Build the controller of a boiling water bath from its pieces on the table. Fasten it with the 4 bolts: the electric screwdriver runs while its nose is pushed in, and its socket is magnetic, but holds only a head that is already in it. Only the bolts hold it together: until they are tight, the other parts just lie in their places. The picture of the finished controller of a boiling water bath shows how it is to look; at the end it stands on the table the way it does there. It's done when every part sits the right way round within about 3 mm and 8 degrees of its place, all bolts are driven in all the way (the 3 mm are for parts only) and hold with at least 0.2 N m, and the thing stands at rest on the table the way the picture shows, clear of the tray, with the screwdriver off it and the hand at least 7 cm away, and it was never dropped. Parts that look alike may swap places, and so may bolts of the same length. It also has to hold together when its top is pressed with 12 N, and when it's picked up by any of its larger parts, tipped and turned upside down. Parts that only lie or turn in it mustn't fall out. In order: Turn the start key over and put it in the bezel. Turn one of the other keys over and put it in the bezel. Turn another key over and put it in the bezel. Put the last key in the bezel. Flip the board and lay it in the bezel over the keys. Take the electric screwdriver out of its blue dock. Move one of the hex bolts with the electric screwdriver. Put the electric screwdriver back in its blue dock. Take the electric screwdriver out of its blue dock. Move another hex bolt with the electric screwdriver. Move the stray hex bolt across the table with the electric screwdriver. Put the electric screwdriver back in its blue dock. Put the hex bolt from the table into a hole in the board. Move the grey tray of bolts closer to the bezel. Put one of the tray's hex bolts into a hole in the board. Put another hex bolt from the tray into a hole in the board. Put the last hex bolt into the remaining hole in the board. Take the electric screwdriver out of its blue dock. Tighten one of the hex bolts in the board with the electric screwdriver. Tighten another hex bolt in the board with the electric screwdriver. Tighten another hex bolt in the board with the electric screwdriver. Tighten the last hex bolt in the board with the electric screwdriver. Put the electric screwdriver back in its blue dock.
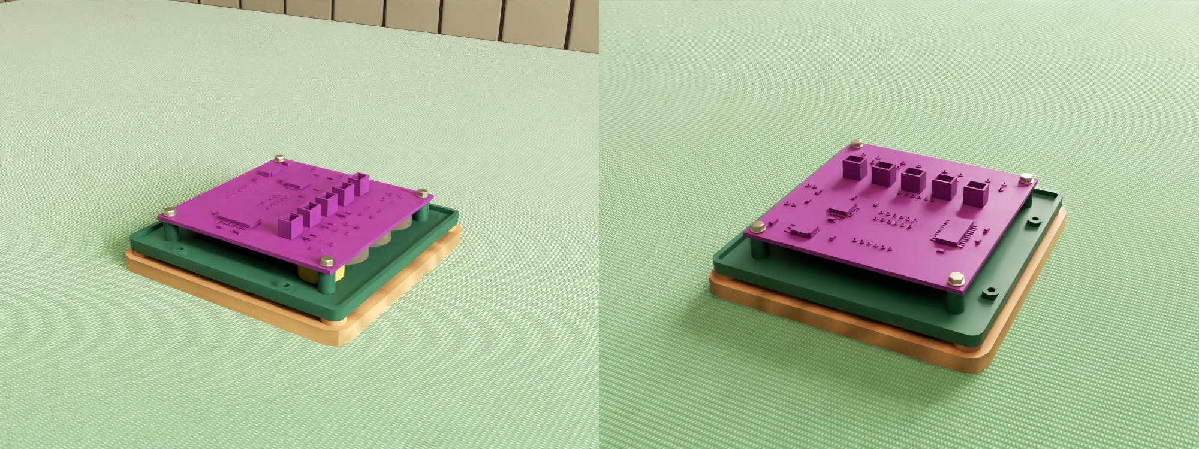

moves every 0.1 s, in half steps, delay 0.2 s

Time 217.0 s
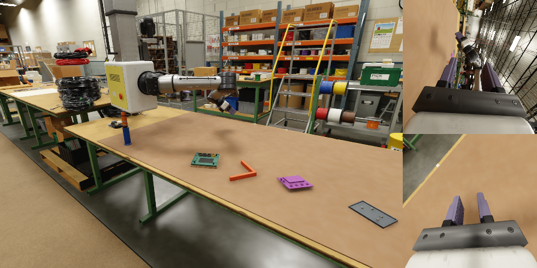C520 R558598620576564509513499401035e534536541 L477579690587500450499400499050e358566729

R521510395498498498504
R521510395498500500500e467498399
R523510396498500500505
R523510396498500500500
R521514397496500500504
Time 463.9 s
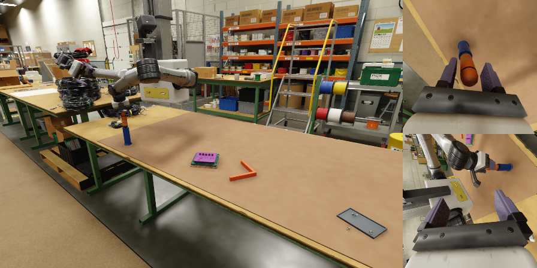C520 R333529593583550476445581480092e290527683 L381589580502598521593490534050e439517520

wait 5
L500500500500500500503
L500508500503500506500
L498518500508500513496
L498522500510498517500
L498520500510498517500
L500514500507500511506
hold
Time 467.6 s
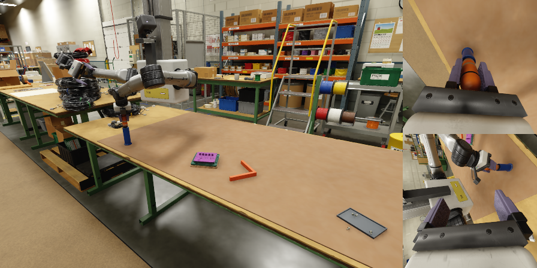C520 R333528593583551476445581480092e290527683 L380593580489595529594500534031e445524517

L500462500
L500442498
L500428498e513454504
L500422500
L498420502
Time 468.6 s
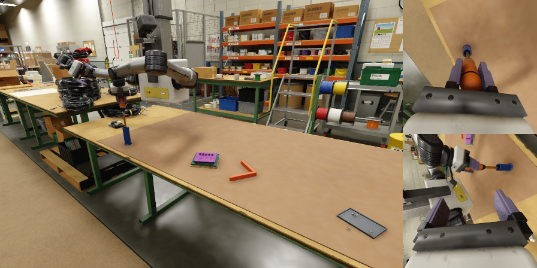C520 R333529593583550476445581480092e290527683 L380563580490595529594500534031e450507518

hold
hold
hold
hold
hold
hold
L500498500
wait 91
B504500500
B515498502
B529494503
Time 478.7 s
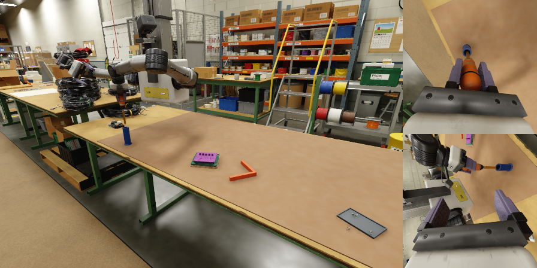C520 R333529593583550476445581480092e290527683 L380562580490595529594500534031e450507518

B541492504
B551491505
B557489506
B558488506
B556489506
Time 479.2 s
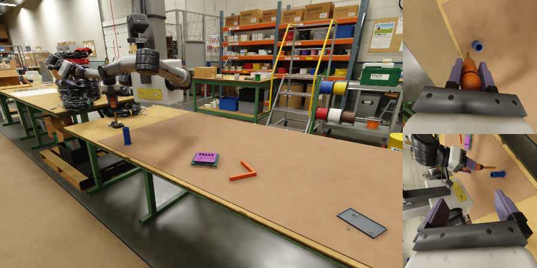C520 R321529576583550477445581479092e274527662 L368562564489595529593500536031e437507500

B550490505
B540492504
B528494503
B514497501
hold
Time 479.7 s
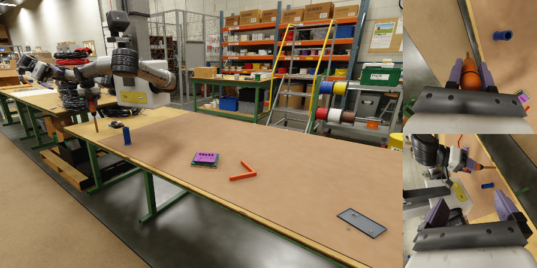C520 R304528552584551478445581478092e257527640 L351561541489595528593500537031e423507481

hold
hold
hold
hold
hold
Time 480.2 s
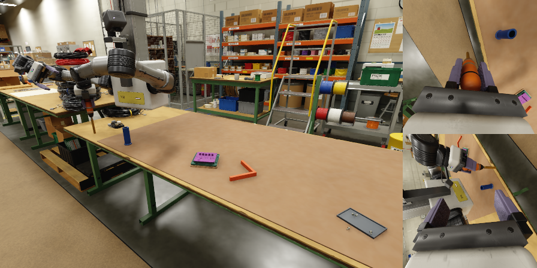C520 R303529551584550479446581478092e257527640 L351562540489595528593500538031e423507481

hold
hold
hold
hold
hold
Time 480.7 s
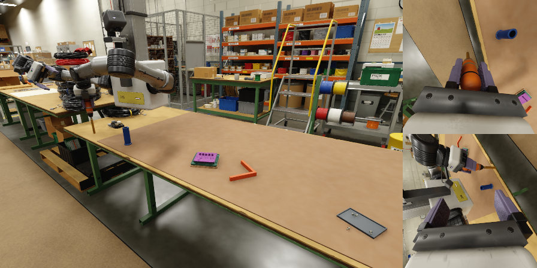C520 R303529551584550479445581478092e257527640 L351561540489595528593500538031e423507481

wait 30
L500498498
L501498492500498500500
L504496485502496502500
L506496481504494501500e521498493
L507496475504492501500
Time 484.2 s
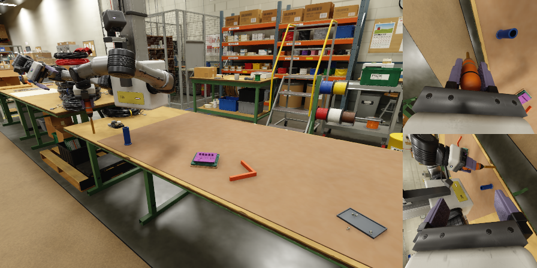C520 R303529551584551479445581478092e257527640 L351561538487595529592500539031e424507480

L508494469502492502500e529496492
L509494463504490501500e537496491
L511494458506488503500
L514494454506486503500e549500490
L518494447506484503500e556496493
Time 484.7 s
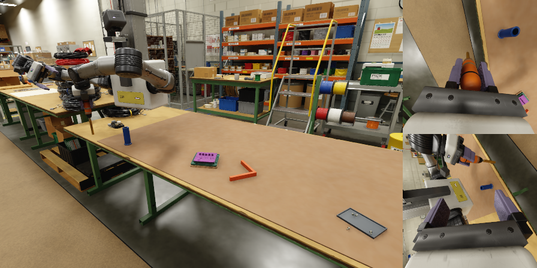C520 R303529551584550479446581478092e257526640 L353560530483593532588500547031e433507477

L521494441507482505500e562498492
L524494437509482505500e565502492
L530496432509480505500e572504495
L534498429509476507500e576508497
L539498427509474509500e583508500
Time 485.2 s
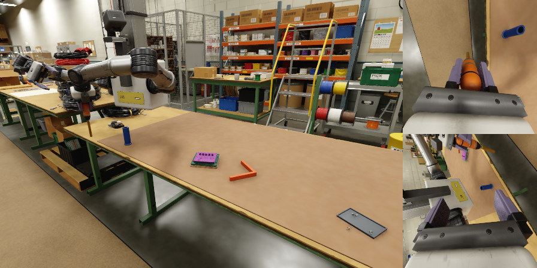C520 R303529551584550478445581478092e257527640 L361559511472589535578499563031e450507476

L545500422509472509500
L550502417507470509500e588516507
L554504417507470511500e591514515
L560506418508468513500
L568508417510466513500e596528524
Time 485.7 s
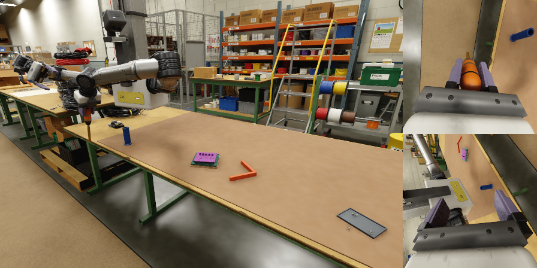C520 R303529551584550478445581478092e257527640 L373560492456584533560500580031e474511477

L574510416508464513500
L580512417506464513500e595532537
L587514423506462515500
L592516426504462516500
L598518429502460516500
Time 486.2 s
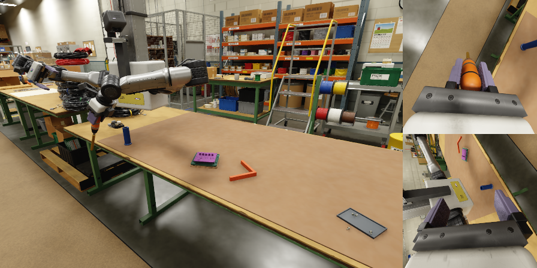C520 R303529551584550478445581478092e257527640 L394563470436574520530500596031e500521486

L602518433502460516500
L613520434502458516500
L620520431500454516500
L626516428498450516500
L624512428496452515500
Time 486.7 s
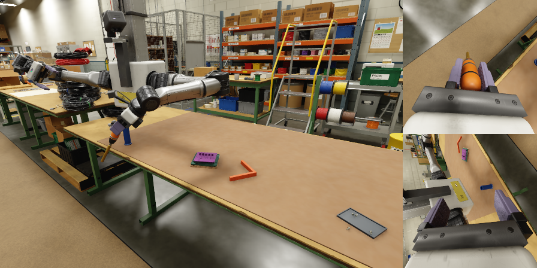C520 R303529551584550478445581478092e257527640 L427569449422562488485500599031e523533504

L620508429496454513500e542516561
L620502427496452513500e533502552
Re500500500 L626498424493450511500e526492545
L634496425493450511500e521488538
L642492424491448509500e516484530
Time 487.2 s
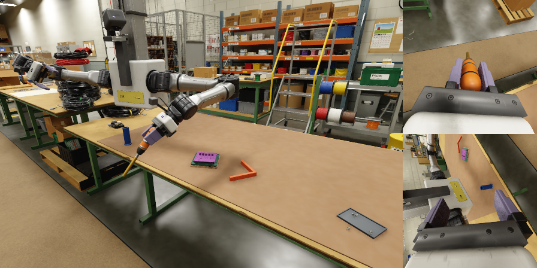C520 R303528551584550479446581478092e256526640 L457570431428552455447500585031e535537521

Re502504500 L648484425489446509500e511480525
L654484428489446509500
L665484431489444507500e503478512
Re502498500 L666480441489444505500
L671486450487442506500e498478500
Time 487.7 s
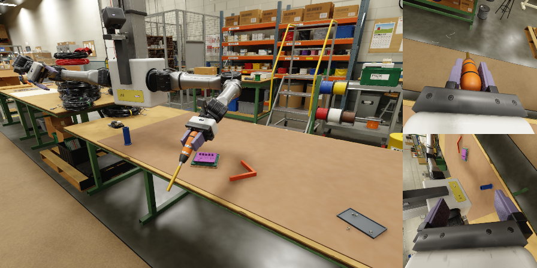C520 R303528551584550479446581478092e256526640 L499567412455541421413500549031e538532527

Re502508498 L686492459484440504500
L692492468482442502500
L671502481484450502500
L632500494486460500500e494512487
Re502500500 L595508498490470499500e495518489
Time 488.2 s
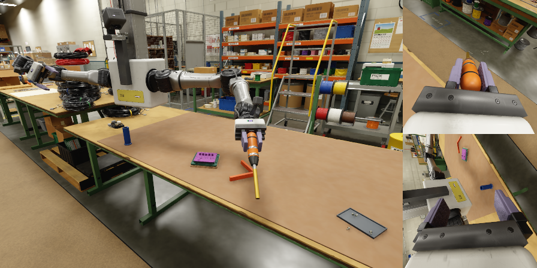C520 R303528551584550479445581478092e256527640 L547565403501528404400500499031e537531526

L574506499492476499500
L566500500494480499500
L569504504494480499500
L575502507492478499500
L578500510490478497500
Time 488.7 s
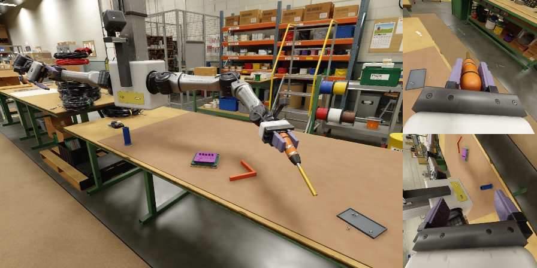C520 R303528551584550479445581478092e257527640 L572566404526520406404500474031e536535523

L574498513492480497500
L570494515492482497500
L566492516494482497500
L556492515494484497500
L548494514494488497500
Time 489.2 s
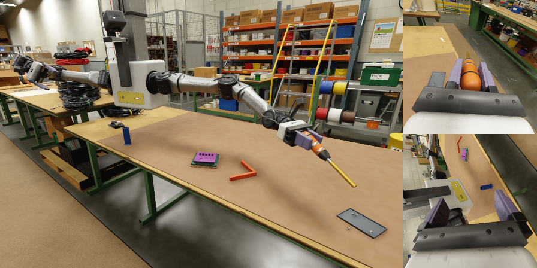C520 R303529551584551479445581478092e257527640 L590565408542513410409500458031e534538520

L542492515496490497500
L536492514496492499500
L530492510496492499500
L523494509498494498500
L517496506498496498500
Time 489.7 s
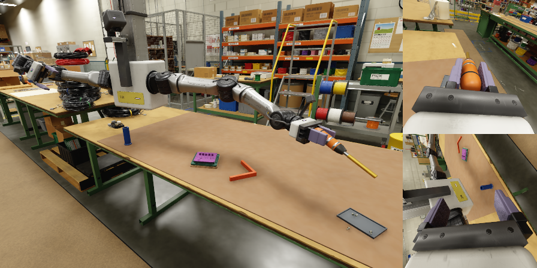C520 R303529551584551479445581478092e257527640 L600563412550508414414500450031e532540517

L511496505
L504496501498498498500
hold
hold
hold
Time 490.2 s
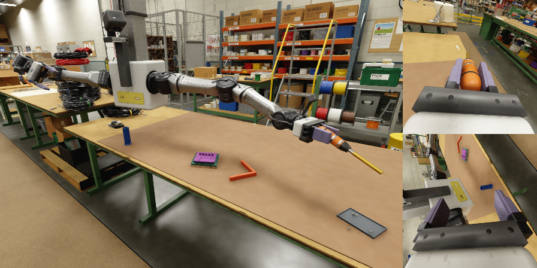C520 R303529551584551479445581478092e257527640 L603563413552507415415500448031e532540516

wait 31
R500502500 L502500500
R500508500 L502508500
R500520500e500520500 L500518500e500520500
R500532500e500536498 L500530500e502534504
R502540500e500544498 L500540500e502544502
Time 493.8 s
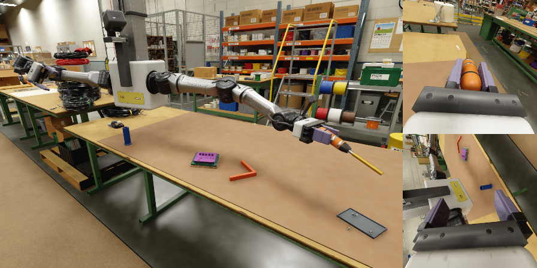C520 R303531551584551479445581478092e257528640 L603565413552507415415500448031e532542516

R502546500e500548498 L502546500e500550500
R500556498e500558500 L500554498e500558500
R500564498e500564500 L500560498e500566502
R500568500e502568500 L500566498e502576504
R500570500e502572500 L502576500e503586506
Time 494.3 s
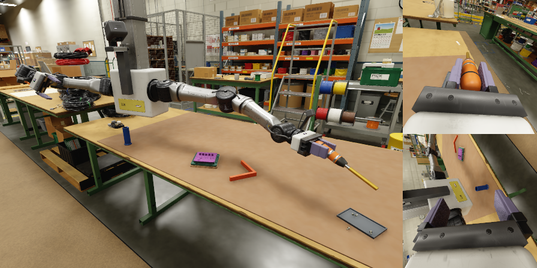C520 R303545551584551479445581478092e256543640 L603578413552506415415500448031e532555516

R500572500e502572500 L507586505e505596509
R500568500e504570500 L516596514e510602513
R500566500e504568500 L525602525e512604517
R502562500e504562500 L532600532e515600520
R502554500e504554500 L537588536e517588522
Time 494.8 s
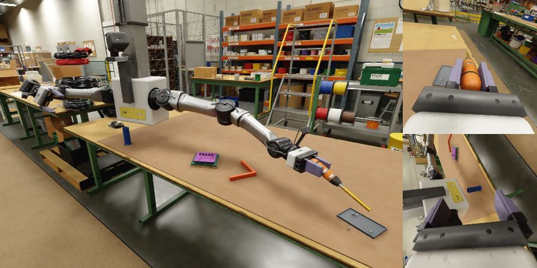C520 R303564551584550478445581478092e256562640 L598594408550507413413501450031e530571514

R500544500e504546500 L534570530e517570520
R500536500e504536500 L520546516e516546512
R500524498e504526500 L506522499e513524506
R500512496 L501508494e510512503
Re504504500
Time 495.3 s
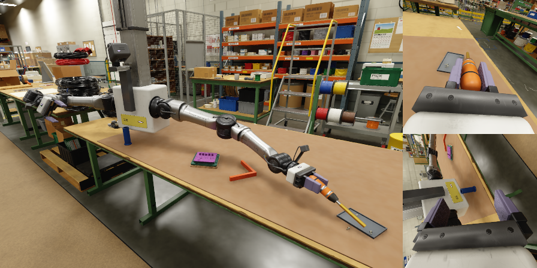C520 R303576551584551478445581478092e256574640 L603610413552507415415501447031e531587516

hold
hold
hold
hold
R502502500
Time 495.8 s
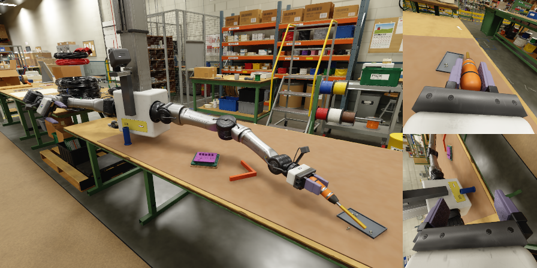C520 R303576551584550479446581478092e256574639 L603610413552507415415500448031e532588516

hold
hold
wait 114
L500504500
L500514500500498500500
L500522502
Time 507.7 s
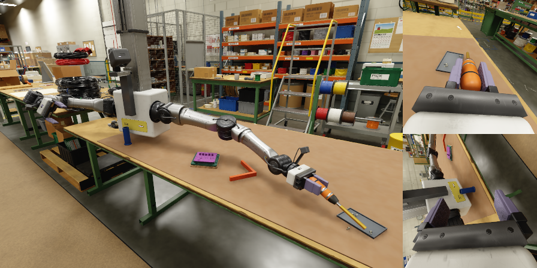C520 R303576551584551479445581478092e256574640 L603611413552507415415500448031e532588516

L499526504500498500500
L498520502
L500514500500498500500
L500510500
L500510500
